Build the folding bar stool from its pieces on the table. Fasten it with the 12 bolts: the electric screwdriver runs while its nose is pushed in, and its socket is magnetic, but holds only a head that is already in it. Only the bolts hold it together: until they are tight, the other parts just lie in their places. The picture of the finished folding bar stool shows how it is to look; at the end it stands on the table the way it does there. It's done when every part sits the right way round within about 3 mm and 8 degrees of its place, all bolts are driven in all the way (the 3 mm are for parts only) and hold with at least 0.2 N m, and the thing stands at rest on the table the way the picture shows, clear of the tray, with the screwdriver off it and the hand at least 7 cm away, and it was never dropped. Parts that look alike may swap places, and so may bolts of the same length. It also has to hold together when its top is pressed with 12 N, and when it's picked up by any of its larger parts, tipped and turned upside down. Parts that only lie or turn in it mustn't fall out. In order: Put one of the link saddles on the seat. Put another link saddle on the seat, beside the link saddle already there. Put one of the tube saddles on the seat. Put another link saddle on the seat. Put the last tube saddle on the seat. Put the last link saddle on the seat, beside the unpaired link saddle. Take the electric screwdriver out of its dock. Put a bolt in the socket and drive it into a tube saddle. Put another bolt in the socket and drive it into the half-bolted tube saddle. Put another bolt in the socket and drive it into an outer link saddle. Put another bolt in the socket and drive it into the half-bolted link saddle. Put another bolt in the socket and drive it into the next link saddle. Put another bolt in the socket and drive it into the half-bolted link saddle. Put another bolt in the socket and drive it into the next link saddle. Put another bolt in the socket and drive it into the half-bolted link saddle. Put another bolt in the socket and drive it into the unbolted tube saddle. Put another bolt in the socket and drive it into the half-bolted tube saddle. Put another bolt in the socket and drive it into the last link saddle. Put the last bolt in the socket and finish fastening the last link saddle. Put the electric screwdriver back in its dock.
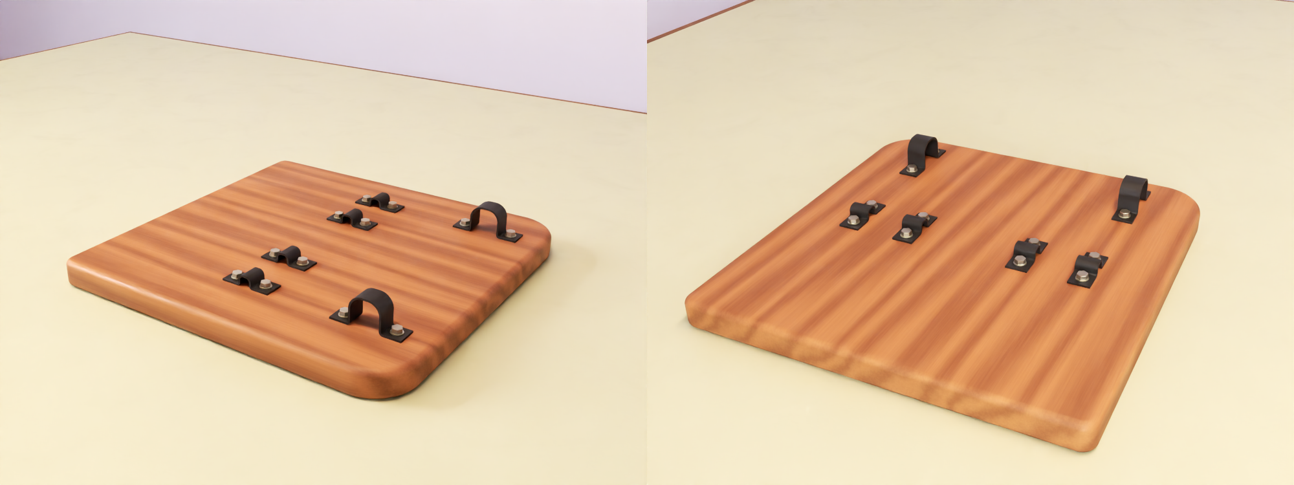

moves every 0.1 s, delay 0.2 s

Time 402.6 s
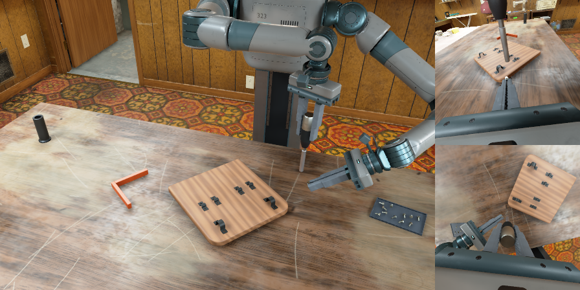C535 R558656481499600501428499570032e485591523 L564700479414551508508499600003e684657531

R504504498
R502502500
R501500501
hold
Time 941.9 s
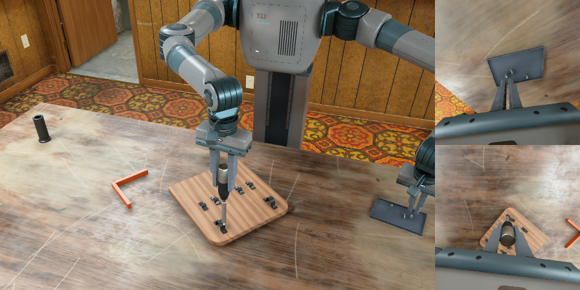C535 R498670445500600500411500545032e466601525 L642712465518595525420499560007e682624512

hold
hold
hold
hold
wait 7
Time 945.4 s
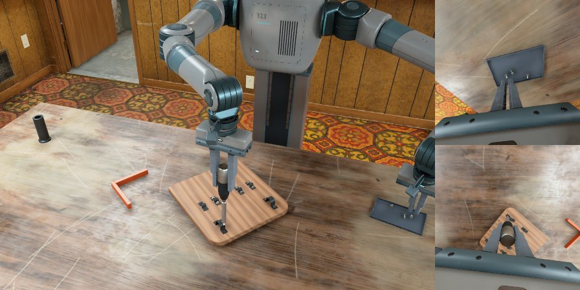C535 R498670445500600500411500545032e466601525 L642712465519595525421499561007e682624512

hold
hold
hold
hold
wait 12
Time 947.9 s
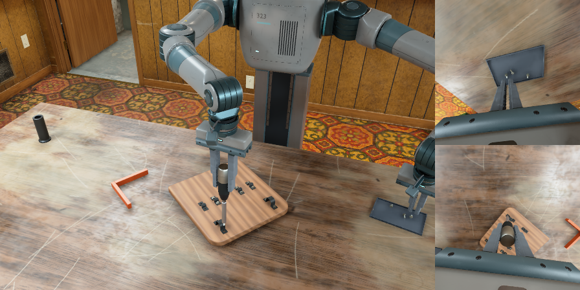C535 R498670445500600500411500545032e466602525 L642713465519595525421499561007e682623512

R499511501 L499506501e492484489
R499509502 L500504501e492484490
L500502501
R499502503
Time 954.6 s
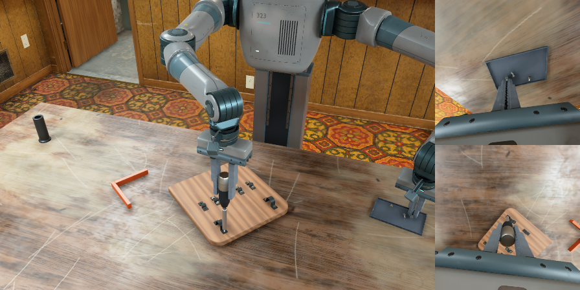C535 R499677445500600500411500545032e466605525 L642716465518595525421499561003e679616508

hold
R500499502
hold
R499500502
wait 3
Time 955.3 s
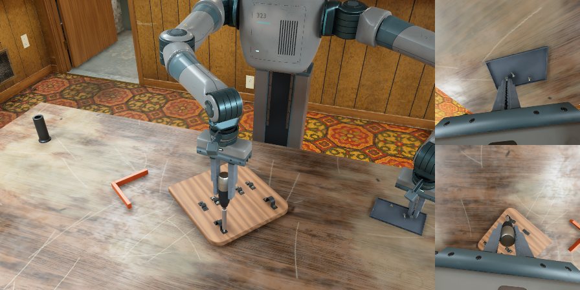C535 R498677446500600500411500545032e466605525 L642716465518595525421499561003e679616508

hold
R500498502
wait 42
R499498501
hold
R500499501
hold
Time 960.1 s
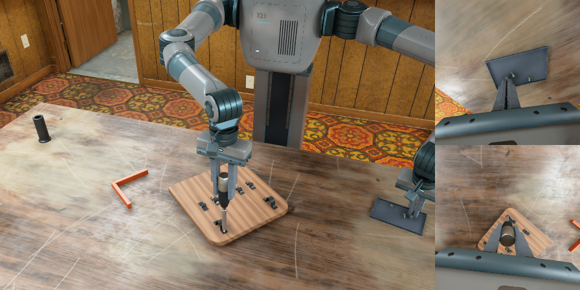C535 R498677446500600500411500545032e466605525 L642716465518595525421499561003e679616508

R500500502
hold
R499500502
R499500502
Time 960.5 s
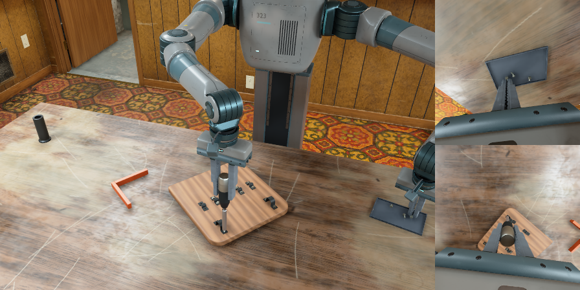C535 R499677445500600500411500545032e466606525 L642716465518595525421499561003e679616508

R499500502
R499500502
R499500502
hold
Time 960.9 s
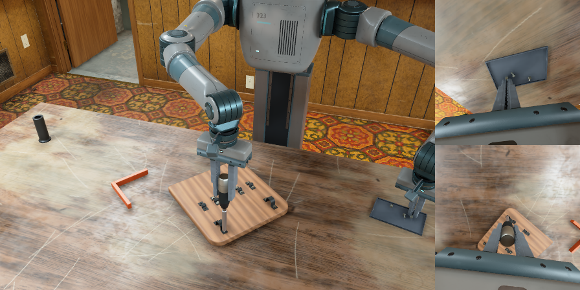C535 R498678446500600500411500545032e466606525 L642716465518595525421499561003e679616508

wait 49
R499500502 L499497501
R499501502 L499495501
R499503502 L499492500
R499505502 L499488500
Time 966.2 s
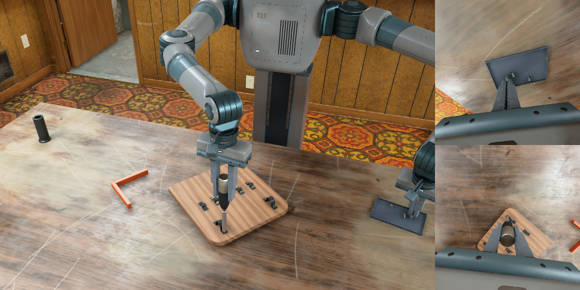C535 R498678446500600500411500545032e466606525 L642716465519595525421499561003e679616508

L499485500
R499505501 L499482500500499500500
L498480501499496501500
R499505501 L495478502498489501500e505490504
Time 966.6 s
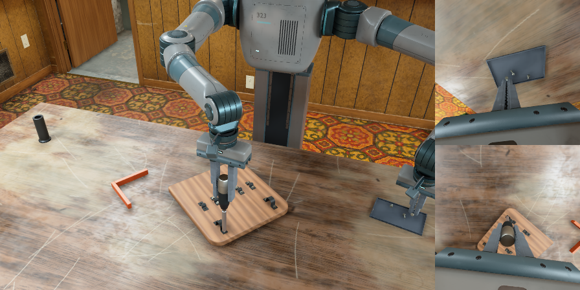C535 R498679446500600500411500545032e466606525 L642713465518595525421499561003e680615509

L490479504496480502500
R499505502 L484480506494471503500
R499505502 L478484508492463504500
R500505502 L473487508490459503500
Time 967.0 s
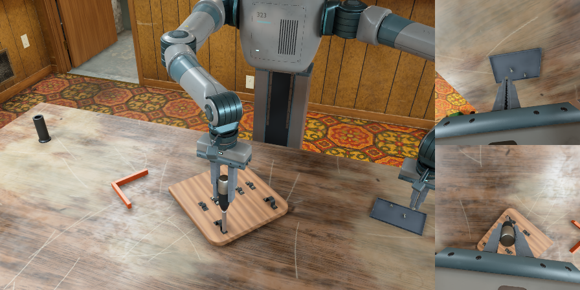C535 R498679445500600500411500545032e467607525 L641707466514596525414500551003e682613510

R500505502 L470490508489457503500
L468492507489456501500
R499505502 L467494506489456500500
L467495505489456499500e502497502
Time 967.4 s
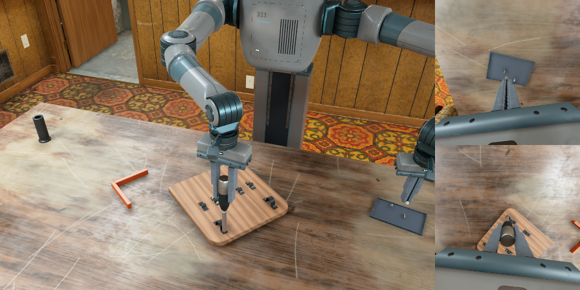C535 R498680446500600500411500545032e467607525 L634704467504598519401500517003e686611515

L467496505489456498500
L468497505489456497500
L469497504490456495500
L470498504491456494500
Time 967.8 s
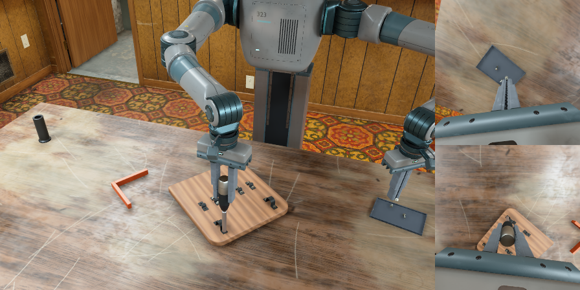C535 R498680446500600500411500545032e467607525 L623702469499600506406501466003e688611516

L470498503492456493500
L471498502492456492500e470502471
L471497501493456491500
L473497501494455490500
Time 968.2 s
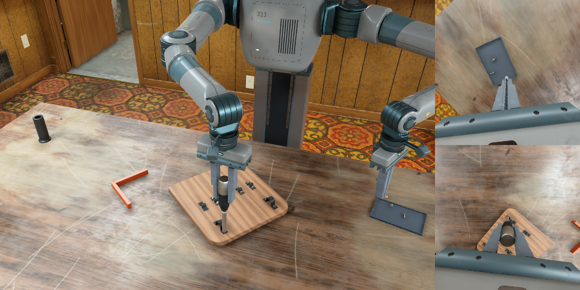C535 R498680446500600500411500545032e466607525 L614702470505600497431501428003e684611513

L473497502496455489500
L473497502497455488500
L473497503498456488500
L474497503499456488500
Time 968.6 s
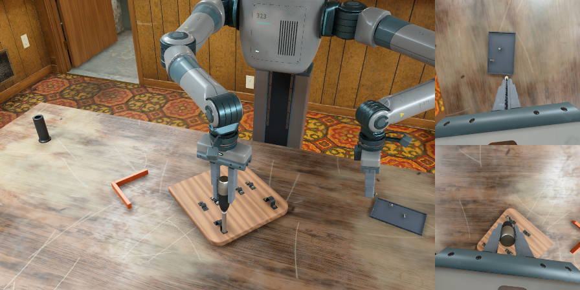C535 R498680446500600500411500545032e466608525 L606701470517598496470501405003e674612503

L475497503500456488500e451505473
L475498504501456488500
L475498504503456489500
L475498504504456489500
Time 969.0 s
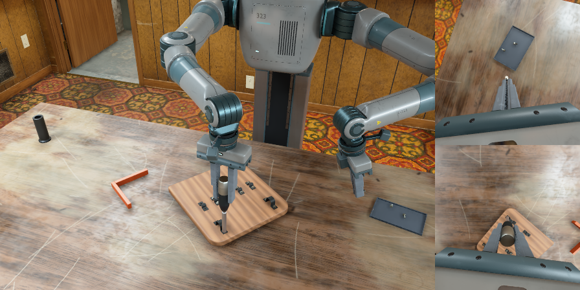C535 R498680446500600500411500545032e466607525 L599701471529596505516501401003e659614494

L476497504505456490500
L477497504506456491500e467508488
L478497505507456492500
L478498506508456493500
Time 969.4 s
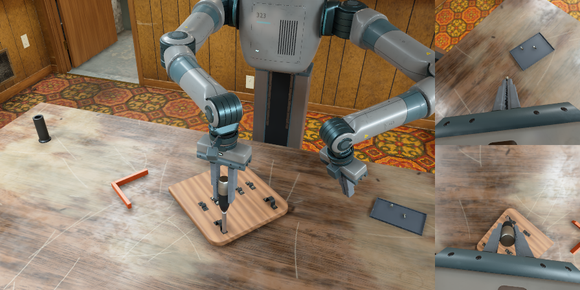C535 R498680446500600500411500545032e466607525 L592701472533592521554500416003e646616488

L478497506510456494500
L478498507510456495500
L478498507511456496500
L477498507511456498500e501512503
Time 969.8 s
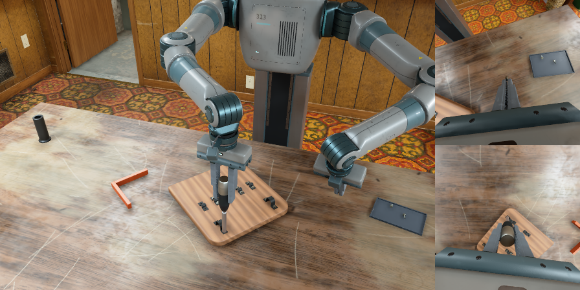C535 R498680446500600500411500545032e466608525 L585700473524586545589500454003e639619486

L478498506511456499500
L478498506511456500500
L479499506511456501500
L480498506511456503500
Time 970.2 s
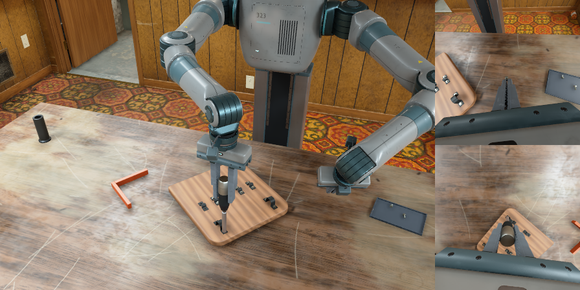C535 R498680446500600500411500545032e466607525 L578700475502579561600500498003e640623487

L482498506511456505500
L484498505510456506500e547511523
L485498505510456507500
L485498504509456508500
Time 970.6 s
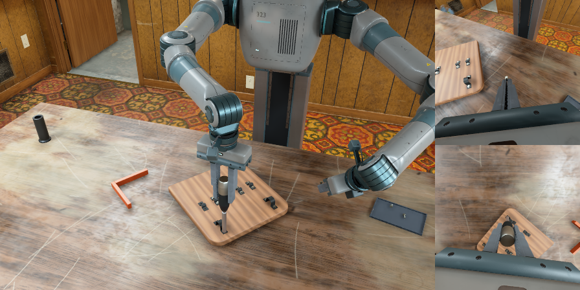C535 R498680446500600500411500545032e466607525 L573700477471572563591500542003e649627491

L485498504508455509500
L487499504507455510500
L489499504506456510500
L490499504504457511500e549502543
